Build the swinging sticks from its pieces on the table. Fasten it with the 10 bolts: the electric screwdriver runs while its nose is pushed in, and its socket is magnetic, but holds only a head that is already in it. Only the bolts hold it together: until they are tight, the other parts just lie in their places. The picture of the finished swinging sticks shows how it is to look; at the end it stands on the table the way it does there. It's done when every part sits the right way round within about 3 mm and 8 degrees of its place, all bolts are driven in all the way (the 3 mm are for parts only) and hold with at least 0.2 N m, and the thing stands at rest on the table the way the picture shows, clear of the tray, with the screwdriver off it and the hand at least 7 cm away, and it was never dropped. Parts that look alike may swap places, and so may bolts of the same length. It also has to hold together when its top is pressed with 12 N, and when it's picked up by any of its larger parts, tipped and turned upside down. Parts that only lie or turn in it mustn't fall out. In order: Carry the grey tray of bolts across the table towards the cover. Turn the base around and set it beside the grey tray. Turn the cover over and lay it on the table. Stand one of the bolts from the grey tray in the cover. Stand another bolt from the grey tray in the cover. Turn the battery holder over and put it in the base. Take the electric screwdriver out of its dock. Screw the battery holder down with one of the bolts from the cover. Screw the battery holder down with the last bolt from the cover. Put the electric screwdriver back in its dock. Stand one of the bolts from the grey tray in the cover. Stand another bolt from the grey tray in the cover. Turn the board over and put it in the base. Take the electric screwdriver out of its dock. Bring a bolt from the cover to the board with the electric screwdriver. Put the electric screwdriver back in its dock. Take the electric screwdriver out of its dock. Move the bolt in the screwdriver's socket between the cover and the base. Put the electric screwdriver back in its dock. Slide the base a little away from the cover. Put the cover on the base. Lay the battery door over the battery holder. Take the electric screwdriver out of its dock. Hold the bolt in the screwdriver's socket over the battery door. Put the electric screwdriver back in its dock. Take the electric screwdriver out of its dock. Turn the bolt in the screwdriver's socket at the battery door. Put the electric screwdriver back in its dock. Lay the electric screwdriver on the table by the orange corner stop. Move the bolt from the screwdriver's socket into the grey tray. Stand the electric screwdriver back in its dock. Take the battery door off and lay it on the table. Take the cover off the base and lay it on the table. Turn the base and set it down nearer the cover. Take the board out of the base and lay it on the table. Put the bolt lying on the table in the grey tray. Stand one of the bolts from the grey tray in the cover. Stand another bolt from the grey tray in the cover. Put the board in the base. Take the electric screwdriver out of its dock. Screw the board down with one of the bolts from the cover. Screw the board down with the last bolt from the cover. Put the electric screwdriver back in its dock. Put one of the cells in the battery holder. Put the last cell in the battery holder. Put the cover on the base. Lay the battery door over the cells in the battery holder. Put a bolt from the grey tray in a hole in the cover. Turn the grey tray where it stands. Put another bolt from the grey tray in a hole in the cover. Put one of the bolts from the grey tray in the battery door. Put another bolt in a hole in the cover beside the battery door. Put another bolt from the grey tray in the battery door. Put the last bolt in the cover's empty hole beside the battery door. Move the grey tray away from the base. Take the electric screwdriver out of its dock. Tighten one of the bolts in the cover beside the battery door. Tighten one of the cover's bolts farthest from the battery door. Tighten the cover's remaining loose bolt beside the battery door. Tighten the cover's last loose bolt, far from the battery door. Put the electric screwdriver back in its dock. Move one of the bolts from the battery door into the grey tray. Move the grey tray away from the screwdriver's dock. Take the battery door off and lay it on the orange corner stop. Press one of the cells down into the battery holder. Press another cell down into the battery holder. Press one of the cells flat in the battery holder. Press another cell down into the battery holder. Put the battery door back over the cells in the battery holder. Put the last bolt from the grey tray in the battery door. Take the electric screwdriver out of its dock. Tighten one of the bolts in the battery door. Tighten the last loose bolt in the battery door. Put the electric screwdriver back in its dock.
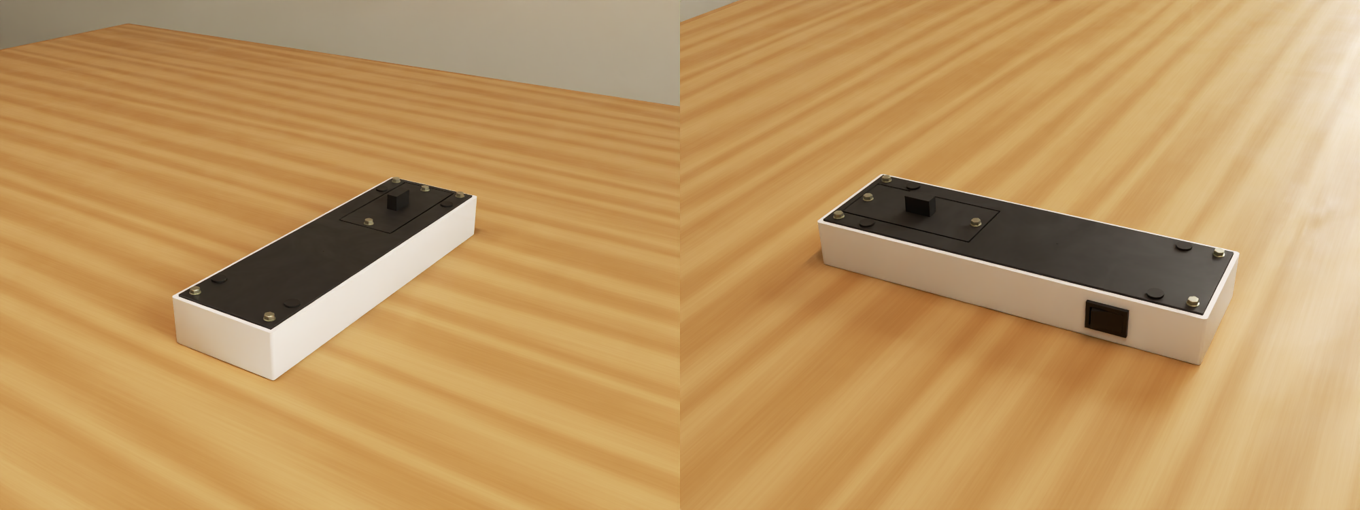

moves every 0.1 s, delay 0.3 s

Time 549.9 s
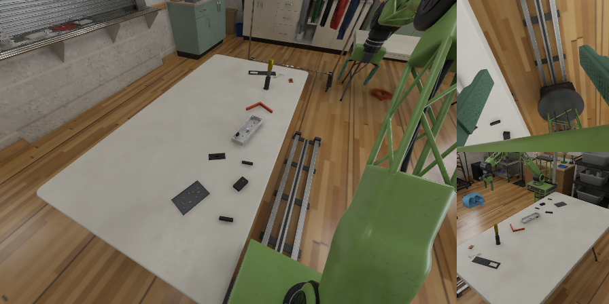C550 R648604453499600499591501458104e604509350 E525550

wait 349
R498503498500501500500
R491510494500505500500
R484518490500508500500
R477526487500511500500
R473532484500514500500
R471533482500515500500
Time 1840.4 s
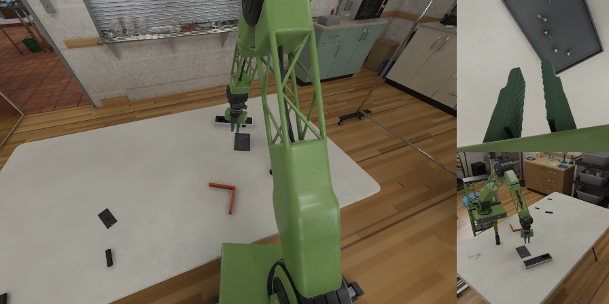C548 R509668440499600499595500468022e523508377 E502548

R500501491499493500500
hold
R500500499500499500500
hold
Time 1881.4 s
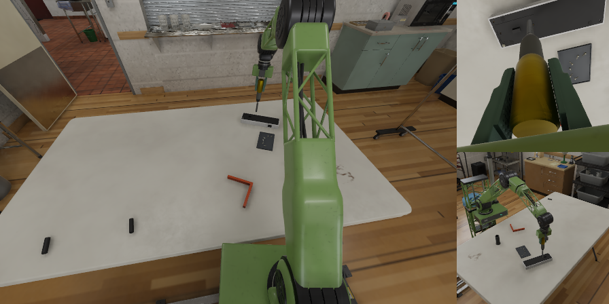C548 R545633495495599486597501475034e549526397 E502548

hold
hold
hold
hold
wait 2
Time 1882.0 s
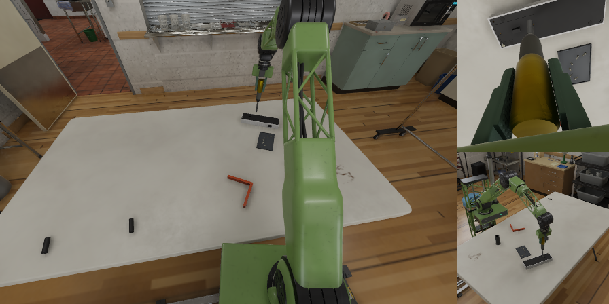C548 R546633495495599486597501475034e549526397 E502548

hold
hold
hold
hold
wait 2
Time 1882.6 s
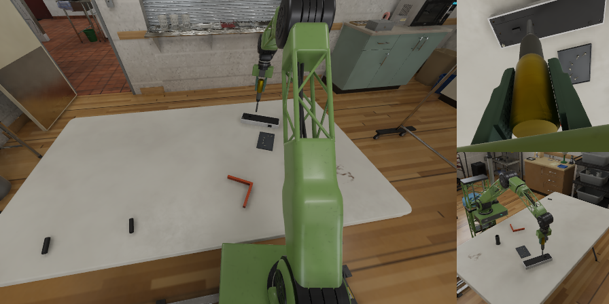C548 R546633495495599486597501475034e549526397 E502548

hold
hold
hold
hold
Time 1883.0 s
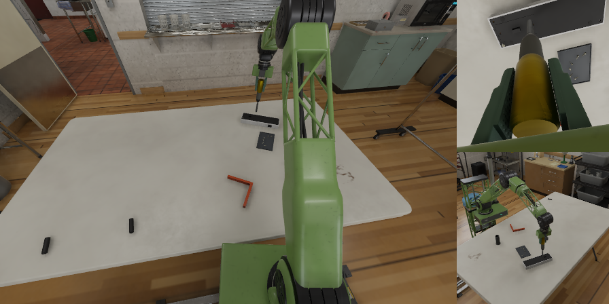C548 R546633495495599486597501475034e549526397 E502548

hold
hold
hold
hold
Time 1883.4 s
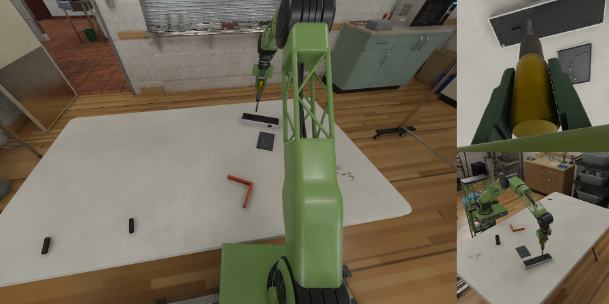C548 R546633495495599486597501475034e549526397 E502548

hold
hold
hold
hold
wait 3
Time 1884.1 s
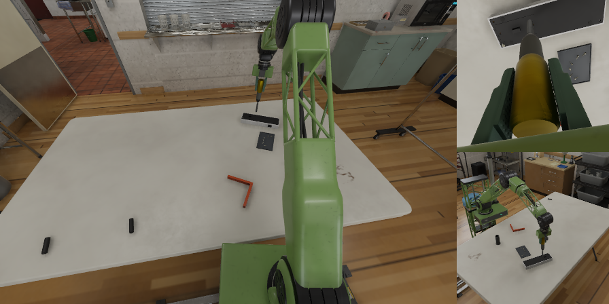C548 R546633495495599486597501475034e549526397 E502548

hold
hold
hold
hold
